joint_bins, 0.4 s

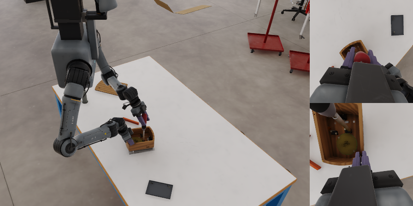R joints -20 40 -30 121 -19 -61 50, 296 -183 867, 36 11 -93, 29 -96 0, 8. L joints 17 2 -65 104 19 -86 17, 387 -132 1000, 42 -24 -88, -51 -86 -1, 39. Torso joints 568. Base. Camera 326 -1477 2277, 7 76 -64, 100 -7 3

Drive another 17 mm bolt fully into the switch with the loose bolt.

128 128 128 128 128 128 128 24 128 127 129 126 127 129 127 1 128 128 128 128
